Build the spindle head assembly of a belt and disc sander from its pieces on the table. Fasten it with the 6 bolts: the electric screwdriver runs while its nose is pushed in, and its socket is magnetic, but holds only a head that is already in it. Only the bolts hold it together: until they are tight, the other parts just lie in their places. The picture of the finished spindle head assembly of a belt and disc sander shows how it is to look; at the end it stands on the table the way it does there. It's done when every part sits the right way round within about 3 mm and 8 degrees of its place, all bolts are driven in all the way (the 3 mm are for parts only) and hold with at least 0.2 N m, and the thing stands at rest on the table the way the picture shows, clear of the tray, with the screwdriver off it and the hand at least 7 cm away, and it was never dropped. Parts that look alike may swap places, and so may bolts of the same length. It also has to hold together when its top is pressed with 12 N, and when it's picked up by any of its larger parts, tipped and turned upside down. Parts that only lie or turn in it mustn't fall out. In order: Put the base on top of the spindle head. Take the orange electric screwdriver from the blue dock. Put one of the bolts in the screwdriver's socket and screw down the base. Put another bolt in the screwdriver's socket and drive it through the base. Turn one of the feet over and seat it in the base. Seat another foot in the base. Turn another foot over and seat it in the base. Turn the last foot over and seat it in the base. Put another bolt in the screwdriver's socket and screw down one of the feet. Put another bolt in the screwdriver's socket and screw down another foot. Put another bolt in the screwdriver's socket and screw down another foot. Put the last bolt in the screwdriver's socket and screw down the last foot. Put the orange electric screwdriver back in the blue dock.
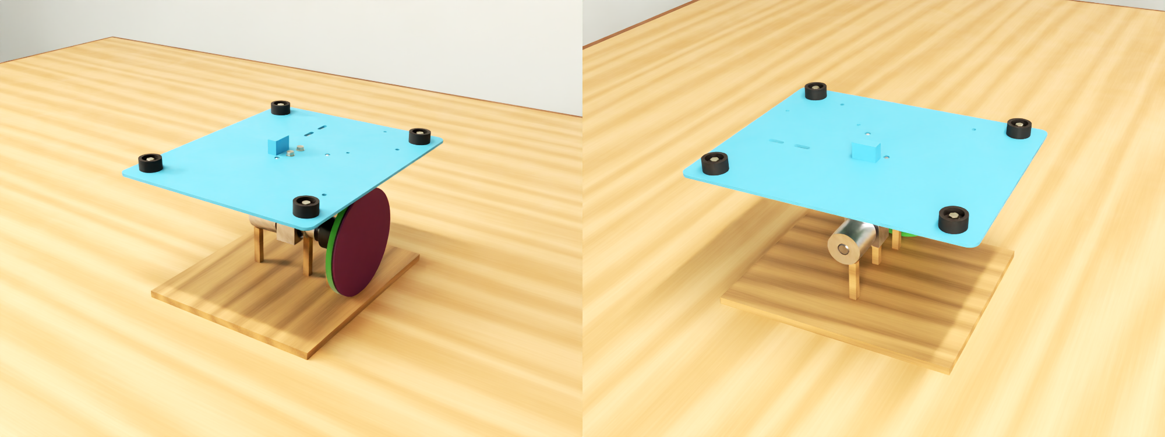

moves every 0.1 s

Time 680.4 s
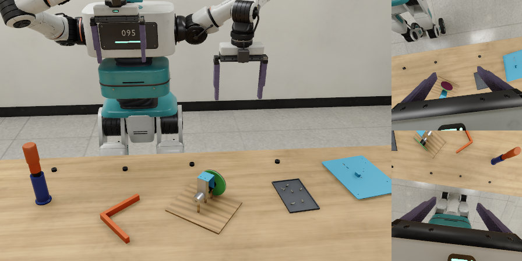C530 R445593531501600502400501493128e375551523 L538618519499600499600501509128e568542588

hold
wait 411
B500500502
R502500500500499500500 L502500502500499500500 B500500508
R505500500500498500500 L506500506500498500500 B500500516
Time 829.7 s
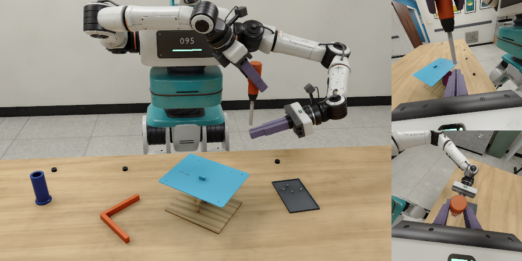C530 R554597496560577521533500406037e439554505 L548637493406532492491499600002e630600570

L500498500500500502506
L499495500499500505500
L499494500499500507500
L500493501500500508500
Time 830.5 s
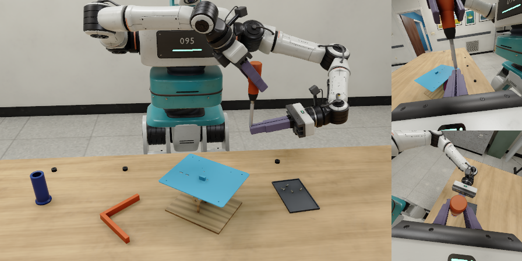C530 R554596496560577521533500406037e439554505 L548633493402520491491499600002e630602570

L501495500499500503500
L500494501500500505500
L499494502500500506500
L498494501499500506500
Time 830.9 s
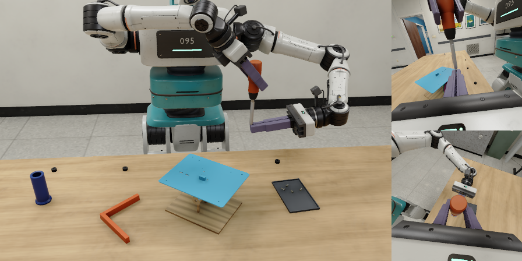C530 R554595497560577522533501406037e439554505 L548632493402515491491499600002e630602571

L498494500499500506500
L498495499499500507500
L498496498499500507500
L499497499500500506500
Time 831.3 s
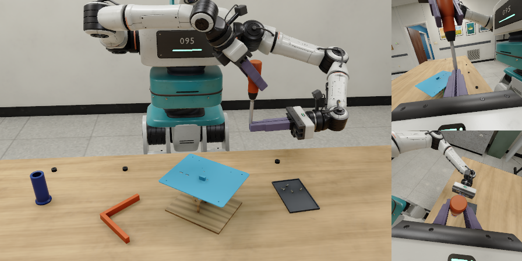C530 R554596496560577521533500406037e439554505 L547630493401506491491499600002e629605570

L499497500500500506500
L499497500499500505500
L499500500500500504500
L499503500
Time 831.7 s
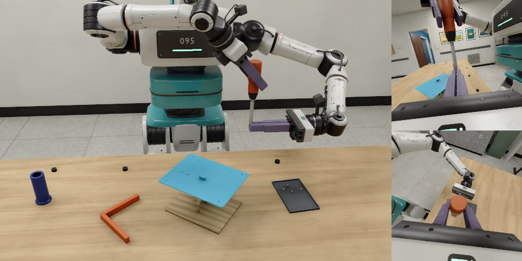C530 R554595496560577521533500406037e439554505 L547630493400501491491499600003e629607569

L499504500
hold
hold
hold
hold
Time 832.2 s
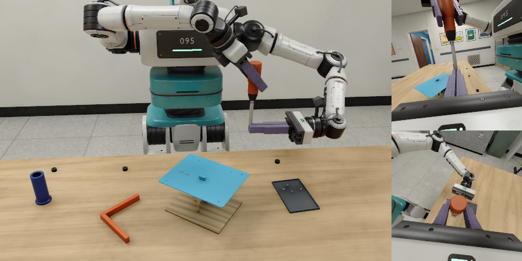C530 R554596496560577521533500406037e440554505 L547632493400499491491499600002e628608569

hold
hold
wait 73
L499500500500500500515
L499500500500500500509
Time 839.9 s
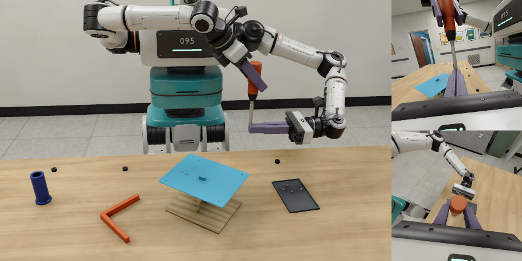C530 R554597496559578521533500406037e440554505 L547632493400500491491499600002e628608569

L500499500
hold
hold
R500499501500500500500
hold
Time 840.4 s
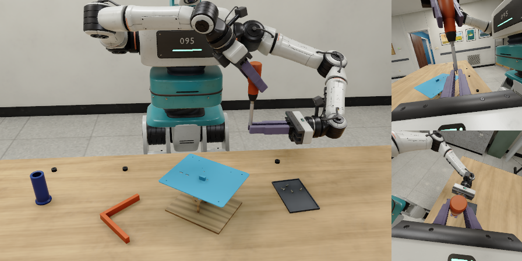C530 R554597497560577521533500406037e440554505 L547631493400499491491499600011e628608569

hold
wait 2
L501501500
L505501502
R498498500 L513502503
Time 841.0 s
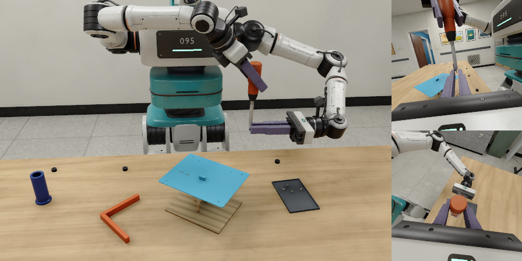C530 R554597497559577522533500406037e440554505 L548632493400499491491499600011e628607569

R494497498 L526506503
R487497496 L535510504501500498522
R479501489500502500500 L530517509509500488500
R472506480500504500500 L521524514519500476500
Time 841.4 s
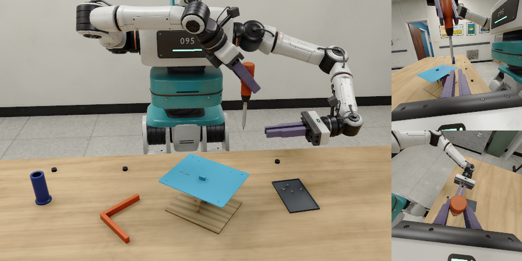C530 R549596494560578520532500405037e434554505 L560637496401508491491493599011e630604572

R467512472500506500500 L514529517524498470500
R465516465500508501500 L512532519525494467500
R466518463500509501500 L512532519524491466500
R468518463500509500500 L513530520523489466500
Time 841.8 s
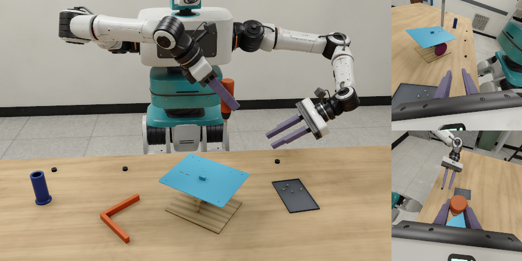C530 R532604477562578513519501402037e422558504 L567652505421561497468463587033e633594580

R469519464500508500500 L514530519521486465500
R470519466500508500500 L515529518519484464500
R477520474500506500500 L516528518516482464500
R485519482500504500500 L516526517512480465500
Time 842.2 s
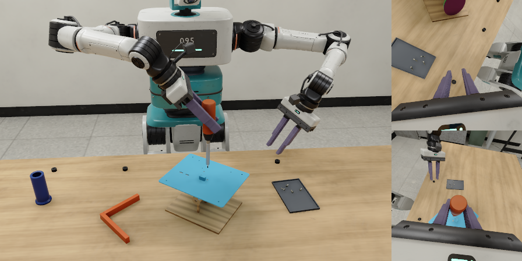C530 R521612465563577507510501401037e415564504 L573663513458591503434468568033e633592579

R493516491 L516523516509480467500
R497512497 L514519514506482471500
R500507499 L510513509503487478500
L506507505501492486500e496506483
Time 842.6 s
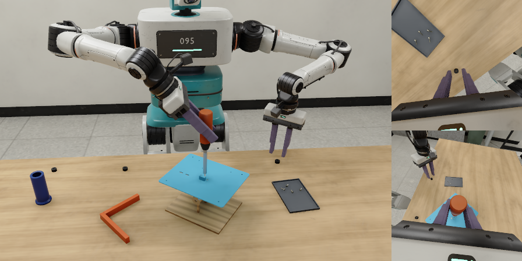C530 R519618462563577506508501400037e414567504 L579671519501600507410498544033e631598570

L503503503501496494500
R500498501 L501501501
L500501501500500500500
hold
